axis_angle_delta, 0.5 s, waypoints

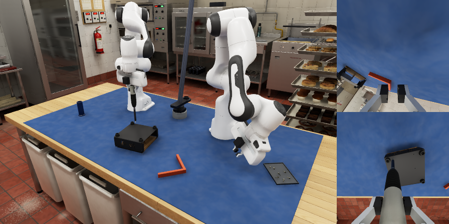R 366 -60 290, 0 0 -100, 0 100 0, 30. L 343 560 100, 9 -50 -86, 57 74 -37, 14. Camera 1257 891 717, -72 -57 -40, -61 79 -3

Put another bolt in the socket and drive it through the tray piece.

right position: 0.0 0.0 0.1; rotation: -0.83 -0.40 -0.39 0.1; gripper: 0.0
left position: -3.1 7.1 -1.2; rotation: 0.42 -0.32 -0.85 32.0; gripper: 2.3
